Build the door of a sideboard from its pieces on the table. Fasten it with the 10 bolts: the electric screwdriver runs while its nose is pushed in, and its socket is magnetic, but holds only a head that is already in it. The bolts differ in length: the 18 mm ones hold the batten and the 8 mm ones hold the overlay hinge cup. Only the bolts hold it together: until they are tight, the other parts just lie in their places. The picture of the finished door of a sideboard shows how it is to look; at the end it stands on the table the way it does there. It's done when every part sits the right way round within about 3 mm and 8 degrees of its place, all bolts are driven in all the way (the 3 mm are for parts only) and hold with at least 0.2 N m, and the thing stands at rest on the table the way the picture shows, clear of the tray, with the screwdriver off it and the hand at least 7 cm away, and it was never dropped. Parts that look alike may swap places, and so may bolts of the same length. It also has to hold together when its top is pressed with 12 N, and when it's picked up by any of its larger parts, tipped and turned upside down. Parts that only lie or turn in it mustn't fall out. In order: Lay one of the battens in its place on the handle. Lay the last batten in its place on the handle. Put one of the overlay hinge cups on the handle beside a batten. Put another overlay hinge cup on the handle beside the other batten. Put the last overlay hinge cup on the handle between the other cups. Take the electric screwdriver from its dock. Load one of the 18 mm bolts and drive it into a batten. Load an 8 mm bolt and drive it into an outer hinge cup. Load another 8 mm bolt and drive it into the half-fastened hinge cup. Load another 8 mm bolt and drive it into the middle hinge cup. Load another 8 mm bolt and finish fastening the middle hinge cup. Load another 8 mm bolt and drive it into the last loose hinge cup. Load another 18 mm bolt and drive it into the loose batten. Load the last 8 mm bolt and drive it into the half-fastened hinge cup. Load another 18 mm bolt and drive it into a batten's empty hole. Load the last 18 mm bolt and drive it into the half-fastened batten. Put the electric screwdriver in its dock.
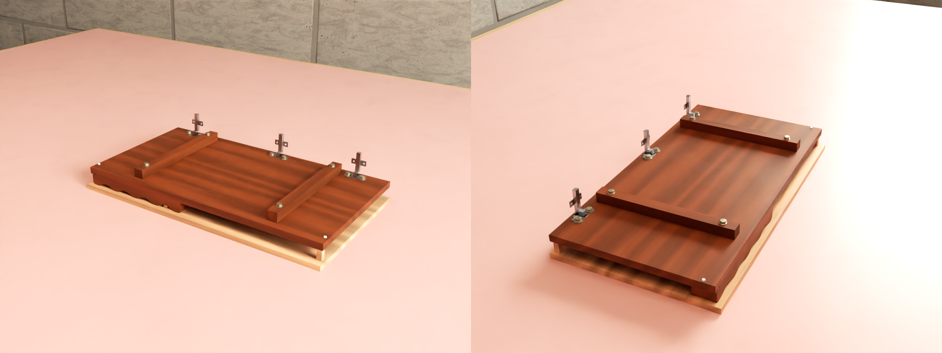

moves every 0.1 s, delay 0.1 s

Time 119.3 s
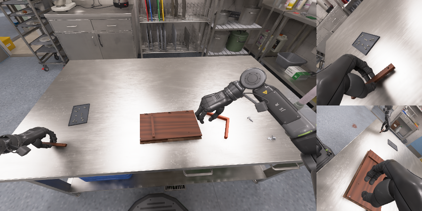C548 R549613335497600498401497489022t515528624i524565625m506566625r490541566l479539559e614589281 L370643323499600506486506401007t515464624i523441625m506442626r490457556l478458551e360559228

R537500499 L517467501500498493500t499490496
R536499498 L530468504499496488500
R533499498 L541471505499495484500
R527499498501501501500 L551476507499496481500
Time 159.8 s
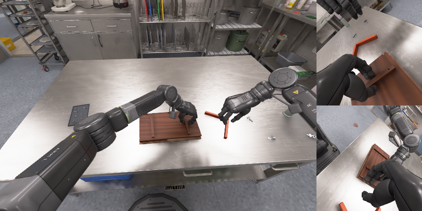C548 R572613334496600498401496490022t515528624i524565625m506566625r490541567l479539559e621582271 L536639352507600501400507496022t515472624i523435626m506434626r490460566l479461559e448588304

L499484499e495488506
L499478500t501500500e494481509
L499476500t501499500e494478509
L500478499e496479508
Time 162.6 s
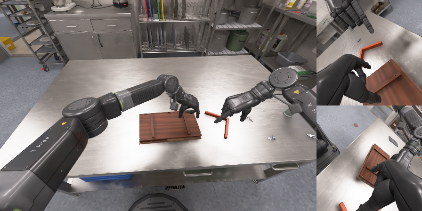C548 R572613334496600498401496490071t515488623i515604624m506544574r490541567l479539559e622582271 L536627352508600501400508496054t515500626i520403627m505457592r490460566l479461559e444576309

hold
Lm500500496
hold
Lm500500499
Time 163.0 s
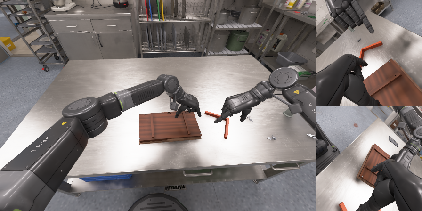C548 R572613334496600498401496490071t515488623i515604624m506544574r490541567l479539559e622582271 L536627352508600501400508496072t515512623i515395624m506456575r490460566l479461559e444576309

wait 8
Rt500501501i500498501
R501499500500502500500t500507501i500493501
R502498500499504500500t500512501i500488501
R505498502499508500500t500514501i500487498
R508498503499511500500i500488492
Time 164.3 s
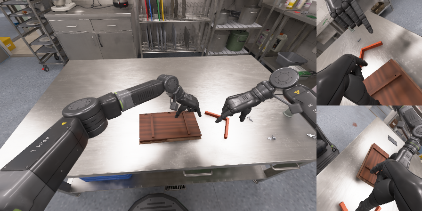C548 R573613334496600498400496493062t515493624i515597626m506544574r490541567l479539559e622582270 L536627352508600501400508496072t515512623i515395624m506456574r490460566l479461559e444576309

R512499504498515500500i500488485
R515500504498518501500t500501498i501489485
R518501505498520501500t500505494i501490490
R520503505498520500500t500511486i501490496
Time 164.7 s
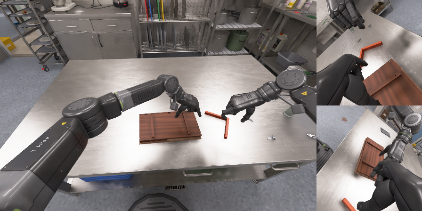C548 R577613336495600496401496512043t515503624i515579612m506544574r490541567l479539559e624579266 L536627352508600501400508496072t515512623i515395624m506456574r490460566l479461559e444576309

R521504504497520500500t500511483i500497499
R522506503497521500500t500509487i500496500 L499499499
R524507502498521500500t501509494i500498500
R526508501498521499500t500503500i500497499
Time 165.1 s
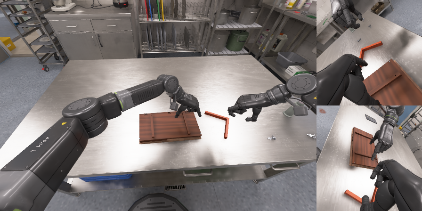C548 R585615338493600494408496538027t516516608i517572608m506544574r490541567l479539559e628575261 L536627352508600501400508496072t515512623i515395624m506456574r490460566l479461559e444576309

R528508500499521499500t501507499i502491497m500500498r500500498l500500499
R529509499499521499500t501514496i503484493m500500497r500500497l500500497
R531510499499521499500t502522491i504479489m500500497r500500497l501500497
R533512498499521498500t500499500i498507503m500500502r500500501l500500501
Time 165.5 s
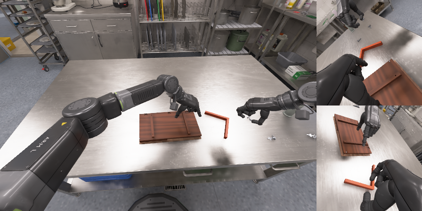C548 R596619339492600494422498563013t517525606i518562605m506544572r490541565l479539558e631567253 L536627352508600501400508496072t515512623i515395624m506456574r490460566l479461559e444576309

R535513497499521498500m500500502l500500502
R536514496500521498500m500500503
R537515495500521498500m500500501l500500501
R538515494501521497500i500502500
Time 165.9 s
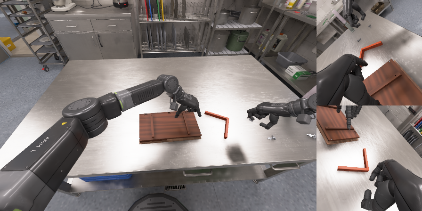C548 R612625338493600494446501584016t517525606i517568608m506543574r490541566l479539559e633551249 L536627352508600501400508496072t515512623i515395624m506456574r490460566l479461559e444576309

R540515493501521497500
R541515491502520497500
R540516490502518497500
R537516490502517496500
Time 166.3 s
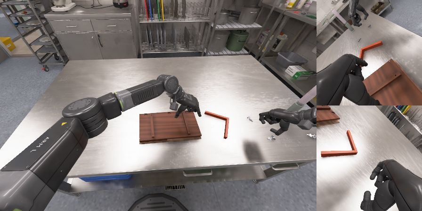C548 R625631336494600497469501595017t517524606i517570608m506543574r490541566l479539559e633544249 L536627352508600501400508496072t515512623i515395624m506456574r490460566l479461559e444576309

R529517492502514497500
R522519493502511497500
R514520495501507498500
R508519497501504499500
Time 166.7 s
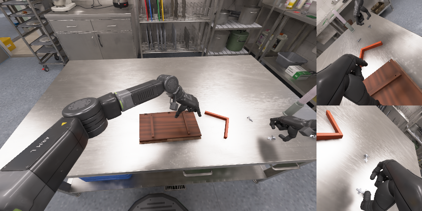C548 R638638334498600501488499599017t517524606i517570608m506543574r490541566l479539559e633544249 L536627352508600501400508496072t515512623i515395624m506456574r490460566l479461559e444576309

R502515498
R499510499
R498505499500500499500
R498501500
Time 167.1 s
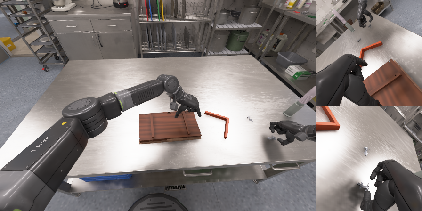C548 R640645333498600501491498600017t517524606i517570608m506543574r490541566l479539559e633549249 L536627352508600501400508496072t515512623i515395624m506456574r490460566l479461559e444576309

hold
hold
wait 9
R500501500
R500504500
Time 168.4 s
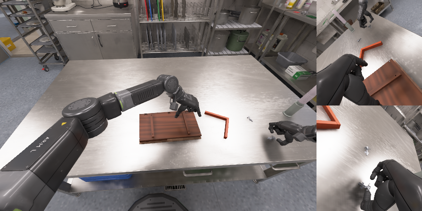C548 R640645333499600501491499600017t517524606i517570608m506543574r490541566l479539559e633550249 L536627352508600501400508496072t515512623i515395624m506456574r490460566l479461559e444576309

R500505501
R500505501500501500500
R500504501
R499505499
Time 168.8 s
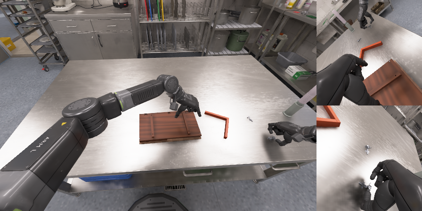C548 R641647334499600501492499600017t517524606i517570608m506543574r490541566l479539559e633553248 L536627352508600501400508496072t515512623i515395624m506456574r490460566l479461559e444576309

R498505499
R499504500
R499503500
R499503499
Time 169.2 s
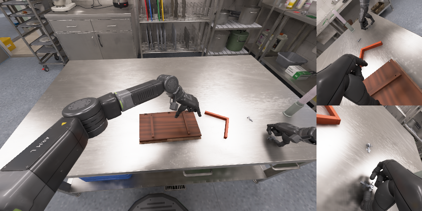C548 R641650334499600501492499600017t517524606i517570608m506543574r490541566l479539559e633556248 L536627352508600501400508496072t515512623i515395624m506456574r490460566l479461559e444576309

R499502499
R499502499
R499502500
R499503499
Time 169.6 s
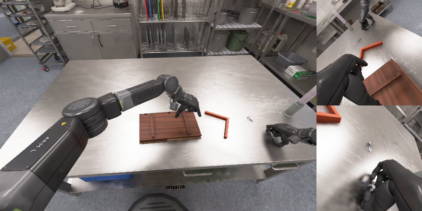C548 R641651334499600501492499600017t517524606i517570607m506543574r490541566l479539559e633557248 L536627352508600501400508496072t515512623i515395624m506456574r490460566l479461559e444576309

R499498499
hold
hold
hold
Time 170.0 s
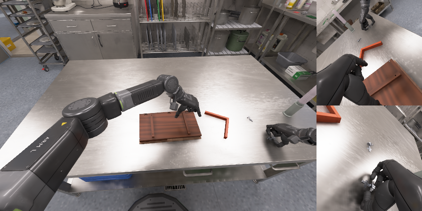C548 R641651334499600501492499600017t517524606i517570608m506543574r490541566l479539559e633557248 L536627352508600501400508496072t515512623i515395624m506456574r490460566l479461559e444576309

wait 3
Rt501503500i500497500
Rt501505500i500495500
hold
Ri500495500
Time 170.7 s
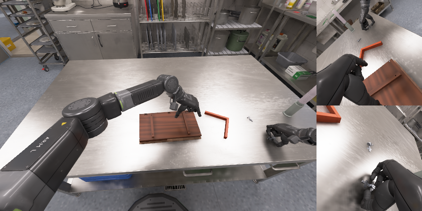C548 R641651334499600501492499600013t517527606i517566608m506543574r490541566l479539559e633557248 L536627352508600501400508496072t515512623i515395624m506456574r490460566l479461559e444576309

Ri501495500
Rt500501500i501495500
Rt500502500i501495500
Rt500503500i500495500
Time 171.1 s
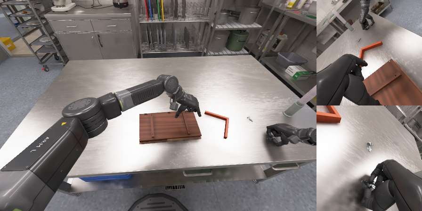C548 R641651334499600501492499600007t518530606i518561608m506543574r490541566l479539559e633557248 L536627352508600501400508496072t515512623i515395624m506456574r490460566l479461559e444576309

Rt500504500i500495500
Rt500504500i500495500
Rt500504500i501495500
Rt500501500i500499500
